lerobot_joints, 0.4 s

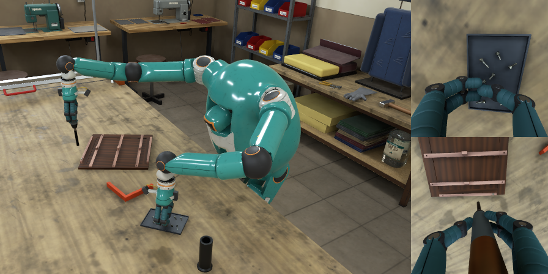R joints 86 56 -34 53 66 -108 -53, 620 -394 194, -1 0 -100, 47 88 -1, 19, tips 0 -18 144, 12 17 145, -12 19 145. L joints 85 61 -78 103 -105 76 -76, 495 210 19, 7 6 -100, -75 -65 -9, 0, tips 0 5 128, 12 -4 130, -12 -4 130. Torso joints 434. Base. Camera 950 1110 890, -49 -73 -47, -84 54 5
{"right_j1.pos": 86.3, "right_j2.pos": 55.8, "right_j3.pos": -33.6, "right_j4.pos": 53.3, "right_j5.pos": 66.0, "right_j6.pos": -108.3, "right_j7.pos": -52.7, "right_grip.pos": 15, "right_thumb_x.pos": 0.0, "right_thumb_y.pos": -18.1, "right_thumb_z.pos": 143.6, "right_index_x.pos": 11.5, "right_index_y.pos": 16.6, "right_index_z.pos": 144.9, "right_middle_x.pos": -11.5, "right_middle_y.pos": 19.4, "right_middle_z.pos": 145.3, "left_j1.pos": 84.8, "left_j2.pos": 60.8, "left_j3.pos": -77.6, "left_j4.pos": 102.6, "left_j5.pos": -105.1, "left_j6.pos": 76.3, "left_j7.pos": -75.7, "left_grip.pos": 0, "left_thumb_x.pos": 0.0, "left_thumb_y.pos": 5.2, "left_thumb_z.pos": 128.3, "left_index_x.pos": 11.5, "left_index_y.pos": -4.3, "left_index_z.pos": 129.6, "left_middle_x.pos": -11.5, "left_middle_y.pos": -3.7, "left_middle_z.pos": 129.5, "t1.pos": 434.1, "forward.pos": 0.0, "left.pos": 0.0, "turn_left.pos": 0.0}

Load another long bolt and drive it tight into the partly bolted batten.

{"right_j1.pos": 86.3, "right_j2.pos": 55.8, "right_j3.pos": -33.5, "right_j4.pos": 53.3, "right_j5.pos": 66.0, "right_j6.pos": -108.4, "right_j7.pos": -52.6, "right_grip.pos": 3, "right_thumb_x.pos": 0.0, "right_thumb_y.pos": 8.9, "right_thumb_z.pos": 130.3, "right_index_x.pos": 11.5, "right_index_y.pos": -2.9, "right_index_z.pos": 136.5, "right_middle_x.pos": -11.5, "right_middle_y.pos": -4.6, "right_middle_z.pos": 135.4, "left_j1.pos": 85.4, "left_j2.pos": 61.3, "left_j3.pos": -77.2, "left_j4.pos": 103.5, "left_j5.pos": -104.4, "left_j6.pos": 77.0, "left_j7.pos": -75.5, "left_grip.pos": 0, "left_thumb_x.pos": 0.0, "left_thumb_y.pos": 1.2, "left_thumb_z.pos": 126.4, "left_index_x.pos": 11.5, "left_index_y.pos": -1.2, "left_index_z.pos": 128.4, "left_middle_x.pos": -11.5, "left_middle_y.pos": -1.9, "left_middle_z.pos": 128.4, "t1.pos": 434.2, "forward.pos": -0.1, "left.pos": 0.2, "turn_left.pos": 0.0}
